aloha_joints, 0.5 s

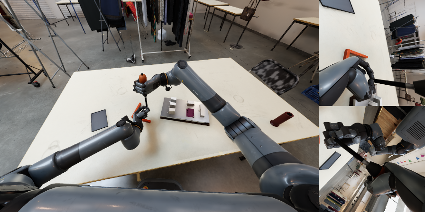R joints 48 25 -34 88 127 -65 -156, 539 148 262, 30 95 -3, -95 30 -1, 0, tips 38 58 105, 24 37 69, 6 36 69, -13 33 63. L joints 8 51 -43 129 156 52 16, 520 87 109, 78 -62 9, -53 -58 62, 0, tips 17 -41 107, 24 -51 108, 6 -45 65, -13 -42 58. Torso joints 611. Base. Camera 127 2 601, 64 2 -77, 4 -100 0
[0.137, 0.887, -0.744, 2.249, 2.729, 0.910, 0.281, 0.00, 0.017, -0.041, 0.107, 0.024, -0.051, 0.108, 0.006, -0.045, 0.065, -0.013, -0.042, 0.058, 0.836, 0.437, -0.589, 1.533, 2.219, -1.140, -2.720, 0.00, 0.038, 0.058, 0.105, 0.024, 0.037, 0.069, 0.006, 0.036, 0.069, -0.013, 0.033, 0.063, 0.611, 0.000, 0.000, 0.000]

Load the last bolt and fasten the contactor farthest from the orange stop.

[0.126, 0.487, -0.810, 2.151, 2.376, 1.419, 0.272, 0.00, 0.018, -0.044, 0.105, 0.024, -0.048, 0.106, 0.006, -0.045, 0.065, -0.013, -0.041, 0.058, 0.766, 0.674, -0.790, 1.938, 1.843, -0.442, -2.305, 0.00, 0.037, 0.060, 0.104, 0.023, 0.046, 0.056, 0.009, 0.045, 0.058, -0.011, 0.044, 0.054, 0.612, 0.000, 0.000, 0.000]
